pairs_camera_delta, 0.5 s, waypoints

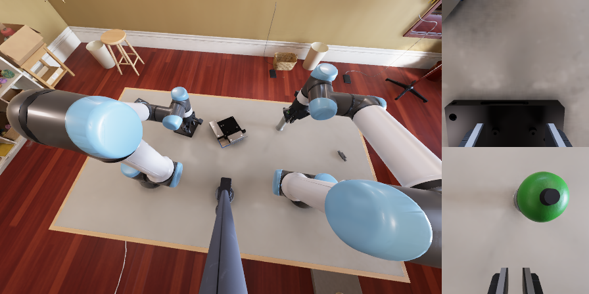R 367 -146 775, 0 42 91, 99 11 -5, 14. L -194 -129 936, -1 42 91, -34 85 -39, 57. Camera 842, 0 -42 -91

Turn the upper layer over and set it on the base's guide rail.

L: position x=+0 y=+3 z=+8 rotation rx=+0.2 ry=+0.1 rz=+0.0
